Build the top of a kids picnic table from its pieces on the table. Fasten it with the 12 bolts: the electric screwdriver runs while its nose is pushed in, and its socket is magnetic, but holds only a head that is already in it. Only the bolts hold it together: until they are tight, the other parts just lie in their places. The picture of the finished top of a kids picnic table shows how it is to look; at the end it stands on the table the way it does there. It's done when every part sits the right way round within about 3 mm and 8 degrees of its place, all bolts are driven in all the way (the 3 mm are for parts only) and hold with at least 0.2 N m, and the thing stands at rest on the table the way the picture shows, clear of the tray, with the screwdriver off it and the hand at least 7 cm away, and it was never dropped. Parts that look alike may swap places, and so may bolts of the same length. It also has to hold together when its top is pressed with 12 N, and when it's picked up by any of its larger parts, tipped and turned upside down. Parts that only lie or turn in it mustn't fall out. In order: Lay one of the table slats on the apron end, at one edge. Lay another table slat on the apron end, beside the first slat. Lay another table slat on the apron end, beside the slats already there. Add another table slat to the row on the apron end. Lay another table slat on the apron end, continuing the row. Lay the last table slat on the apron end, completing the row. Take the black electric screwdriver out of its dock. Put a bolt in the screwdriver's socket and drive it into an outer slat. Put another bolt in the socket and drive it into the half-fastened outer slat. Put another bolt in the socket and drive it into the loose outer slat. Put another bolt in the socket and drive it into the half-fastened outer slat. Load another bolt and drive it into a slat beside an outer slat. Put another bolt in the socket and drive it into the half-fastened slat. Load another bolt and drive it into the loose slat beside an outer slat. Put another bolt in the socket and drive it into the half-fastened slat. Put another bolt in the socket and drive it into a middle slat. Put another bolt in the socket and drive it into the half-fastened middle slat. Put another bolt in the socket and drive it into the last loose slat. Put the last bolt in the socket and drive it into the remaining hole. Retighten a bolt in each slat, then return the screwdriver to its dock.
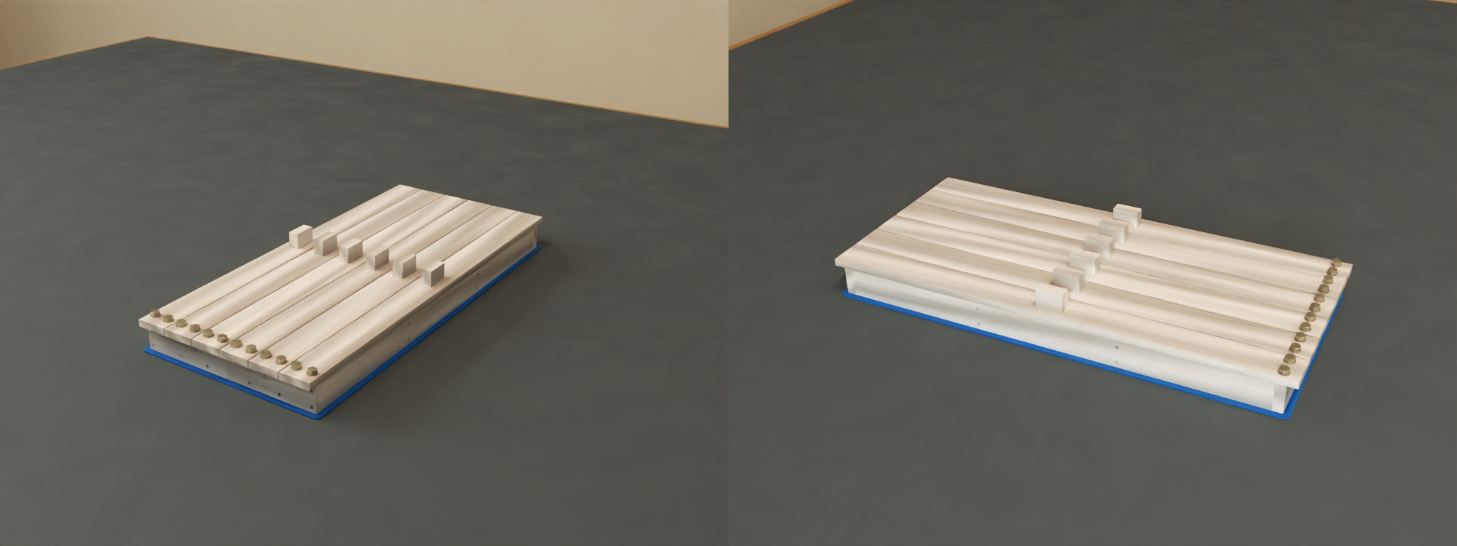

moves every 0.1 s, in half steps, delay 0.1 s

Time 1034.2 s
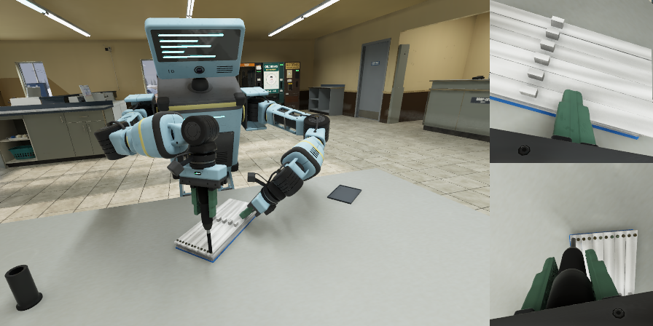C519 R470579386497599490407501537034e403535426 L493608431434569529542502591000e567544477

hold
hold
hold
hold
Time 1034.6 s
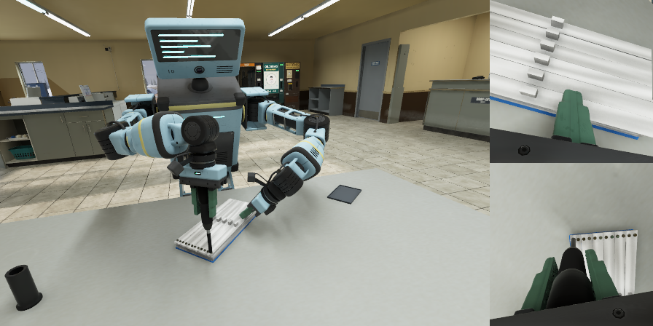C519 R470579386497599490407501537034e403535426 L493608431434569529542502591000e567544477

hold
hold
hold
hold
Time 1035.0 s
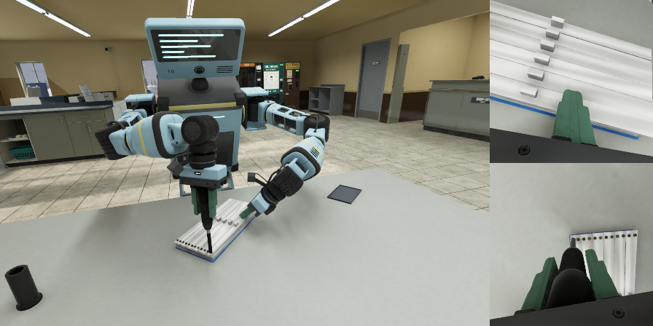C519 R470579386497599490407501537034e403535426 L493608431434569529542502591000e567544477

hold
hold
hold
hold
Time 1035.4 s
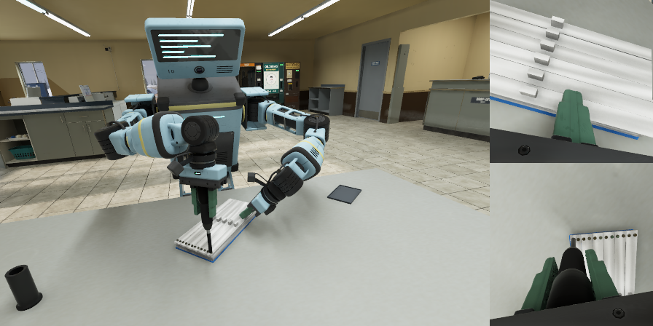C519 R470579386497599490407501537034e403535426 L493608431434569529542502591000e567544477

R500502500
R500504500
R500506500
R500508500
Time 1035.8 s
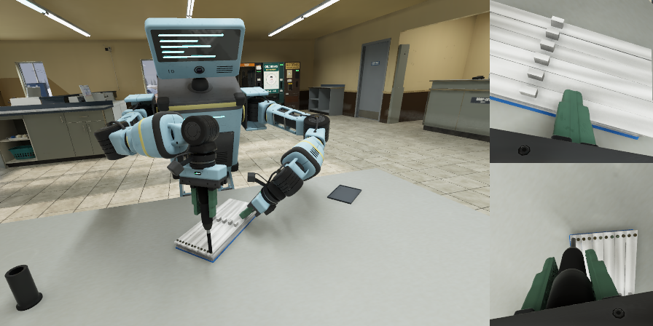C519 R470579386497599490407501537034e403535426 L493608431434569529542502591000e567544477

hold
hold
R500506500
R500508500
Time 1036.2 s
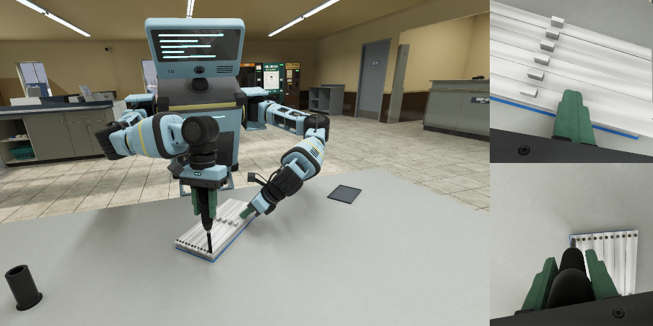C519 R470579387497599490407501537034e403536426 L493608431434569529542502591000e567544477

hold
hold
hold
hold
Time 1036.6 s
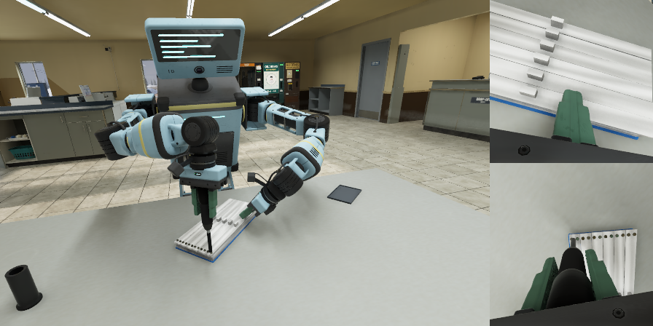C519 R470579387497600491407501537034e404536426 L493608431434569529542502591000e567544477

R499508498
hold
R500506500
hold
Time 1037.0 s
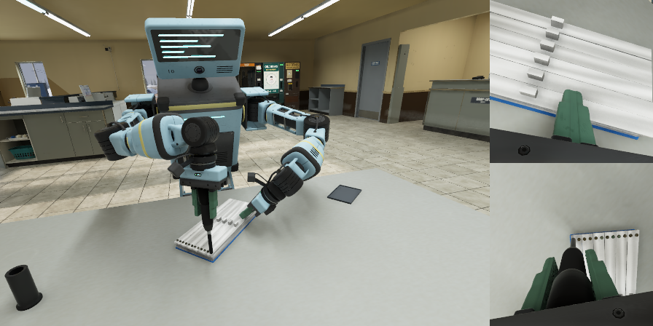C519 R470580387497599490407501537034e403536426 L493608431434569529542502591000e567544477

R497508499
hold
hold
hold
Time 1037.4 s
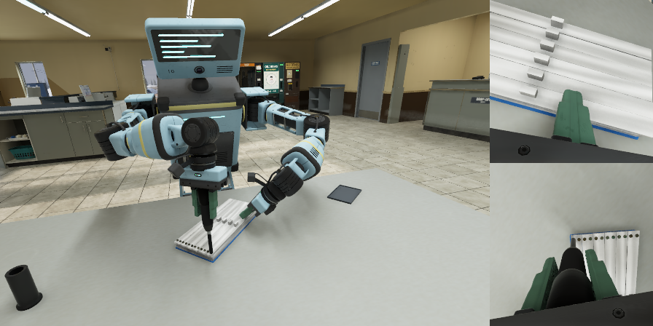C519 R470580387497599490407501536034e403536426 L493608431434569529542502591000e567544477

hold
hold
hold
hold
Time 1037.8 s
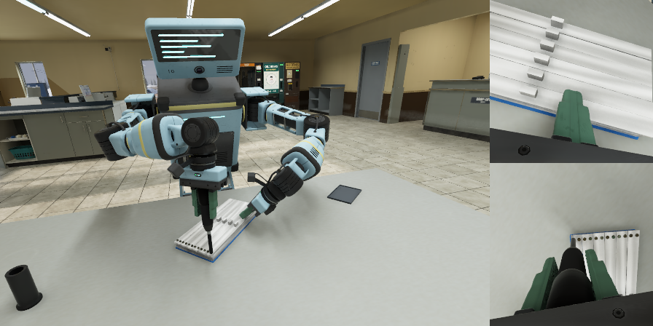C519 R470580387497599490407501537034e403536426 L493608431434569529542502591000e567544477

hold
hold
hold
hold
